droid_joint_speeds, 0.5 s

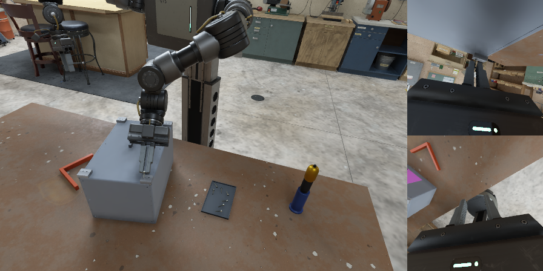R joints 109 59 -109 119 -69 7 -17, 469 -332 284, 11 21 -97, -19 -96 -23, 39. L joints 93 23 -121 84 -60 -49 4, 719 307 218, 72 38 -58, -51 85 -8, 6. Torso joints 803. Base. Camera 1058 660 678, -72 -38 -58, -50 87 5

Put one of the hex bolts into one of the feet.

[0.00, 0.00, 0.00, 0.00, 0.00, 0.00, 0.00, 0.64, 0.01, 0.01, 0.00, 0.00, 0.00, 0.00, -0.01, 1.00, 0.000, 0.000, 0.000, 0.000]
